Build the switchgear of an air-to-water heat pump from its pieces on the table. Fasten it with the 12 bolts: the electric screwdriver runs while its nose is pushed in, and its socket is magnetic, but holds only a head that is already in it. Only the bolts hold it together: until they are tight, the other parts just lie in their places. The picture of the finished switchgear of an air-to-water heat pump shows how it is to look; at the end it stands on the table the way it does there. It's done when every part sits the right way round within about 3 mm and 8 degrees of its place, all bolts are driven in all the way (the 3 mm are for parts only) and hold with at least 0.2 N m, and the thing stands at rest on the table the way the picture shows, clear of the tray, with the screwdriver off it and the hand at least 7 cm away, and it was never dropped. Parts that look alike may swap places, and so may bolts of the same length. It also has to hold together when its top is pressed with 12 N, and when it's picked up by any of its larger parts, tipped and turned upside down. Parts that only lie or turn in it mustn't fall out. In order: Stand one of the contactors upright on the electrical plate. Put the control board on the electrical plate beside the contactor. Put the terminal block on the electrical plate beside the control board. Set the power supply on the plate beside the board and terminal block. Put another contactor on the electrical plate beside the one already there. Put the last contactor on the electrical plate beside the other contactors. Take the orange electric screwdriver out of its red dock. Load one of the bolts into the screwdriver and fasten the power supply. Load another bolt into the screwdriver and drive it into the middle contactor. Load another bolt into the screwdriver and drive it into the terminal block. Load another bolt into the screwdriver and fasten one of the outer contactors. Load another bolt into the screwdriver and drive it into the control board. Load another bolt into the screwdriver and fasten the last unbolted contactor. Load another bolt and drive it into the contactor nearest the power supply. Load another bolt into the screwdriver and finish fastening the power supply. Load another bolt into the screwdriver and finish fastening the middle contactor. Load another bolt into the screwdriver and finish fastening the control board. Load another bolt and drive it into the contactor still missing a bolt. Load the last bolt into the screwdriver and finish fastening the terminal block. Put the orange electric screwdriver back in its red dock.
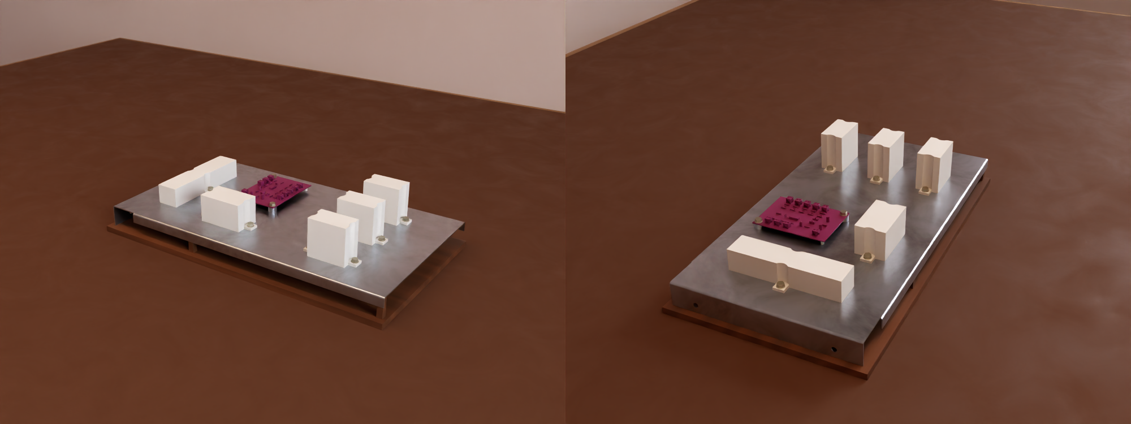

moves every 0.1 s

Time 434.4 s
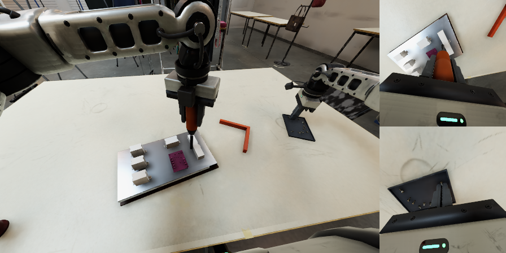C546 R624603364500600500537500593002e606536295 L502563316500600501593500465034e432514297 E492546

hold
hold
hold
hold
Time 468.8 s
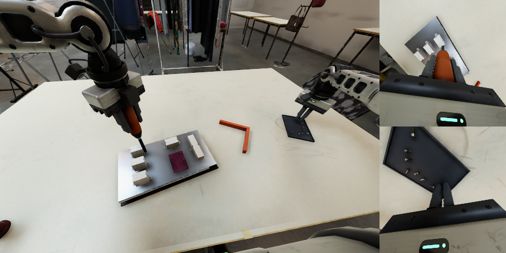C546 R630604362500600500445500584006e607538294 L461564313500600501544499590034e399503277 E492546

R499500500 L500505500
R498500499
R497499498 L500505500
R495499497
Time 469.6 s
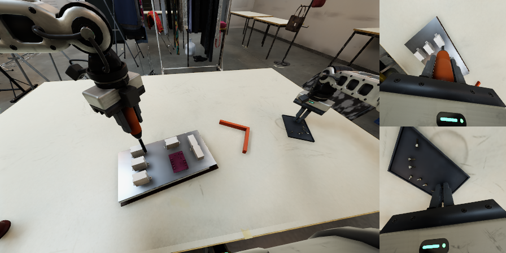C546 R627604360500600500445500584006e611537290 L461564313500600501544499590034e399503277 E492546

R499500500500500500514
R500500500500500500503
hold
hold
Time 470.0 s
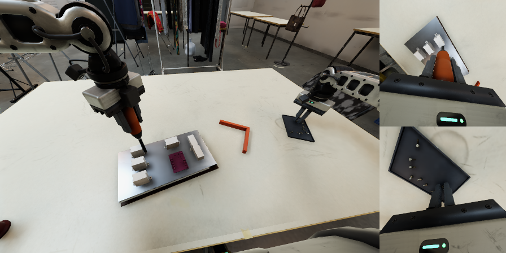C546 R627604360500600500445500584008e611537290 L461564313500600501544500590034e399503277 E492546

R500501501
R502500502
R503500502
R504500503
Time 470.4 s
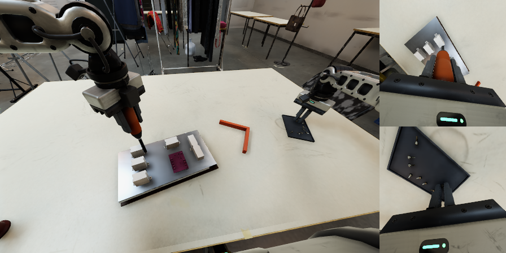C546 R628604360500600500445500584008e610537291 L461564313500600501544499590034e399503277 E492546

R505501504
R504502503
R502502502
hold
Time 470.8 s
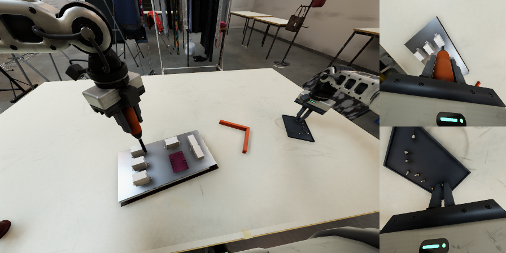C546 R630605361500600500445500584008e608538293 L461564313500600501544499590034e399503277 E492546

R500501501
R500501500
hold
hold
R500501500500500500492
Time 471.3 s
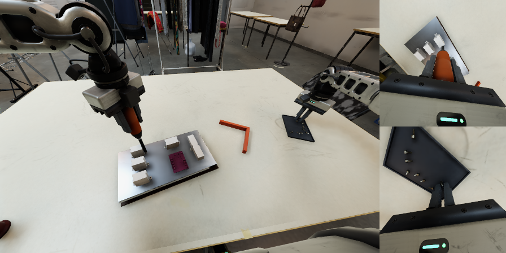C546 R630605361500600500445500584007e608538293 L461564313500600501544499590034e399503277 E492546

hold
hold
hold
hold
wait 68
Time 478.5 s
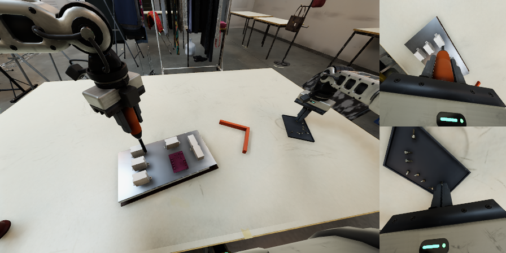C546 R630605361500600500445500584002e608538293 L461564313500600501544499590034e399503277 E492546

R500500500 L500495499
R500495500 L500473499e502487494
R499488500500500501500 L501460498
R498480498 L503467498
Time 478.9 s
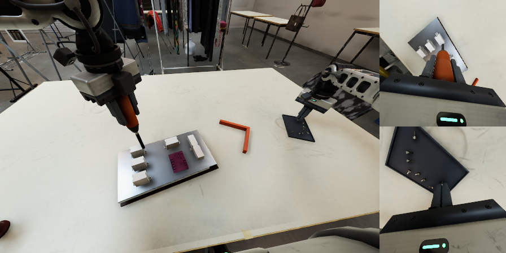C546 R629602361500600500445500584002e609537293 L461554313500600500544500590034e399498275 E492546

R493478495498500503500 L508482497
R481481488496501507500 L518483494
R469486481495502511500 L528480490
R460490475494502514500 L537479486
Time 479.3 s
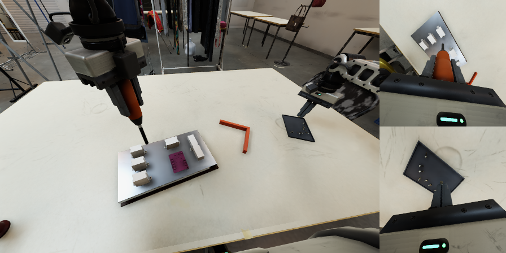C546 R622594356491599496446498584002e613534288 L468546310500600500544500590034e404494277 E492546

R453493472492502517500 L542480486e532480508
R451494471492502518500 L545480486
R451493471492502518500 L545480486
R451493471491502517500 L544479485
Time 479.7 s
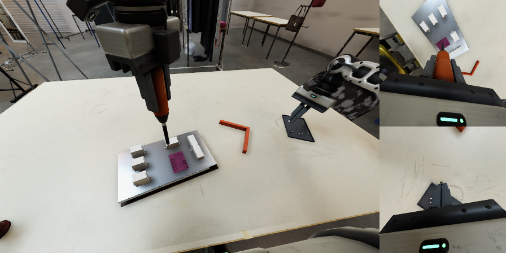C546 R601591344467593486450495586002e619534280 L487538304500600500544500590034e419486280 E492546

R451492472491502517500 L544479485
R452491471491502517500 L544481485e540486499
R452491471491502518500 L542485487
R451491471491502518500 L538491490
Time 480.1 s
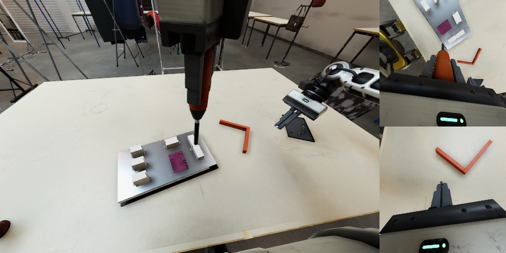C546 R580587332444580476453494588002e622535274 L507530298500600501544500590034e437480280 E492546

R451490472490502517500 L530497495
R452490473490502517500e503499493 L521502500
R452490474491502517500 L513504503
R452489474491502517500 L506503503
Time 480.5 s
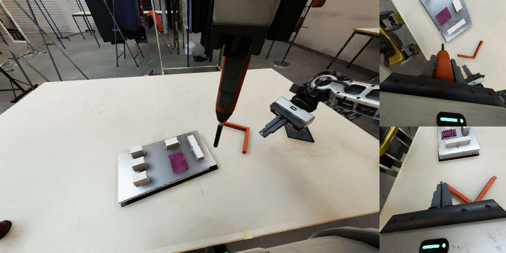C546 R559583320426560468457495590002e623536271 L517531297500600501544500590034e446481281 E492546

R453489473490502517500 L502501502
R453489473490502517500 L501500501
R454490473491501516500
R457490474492501514500
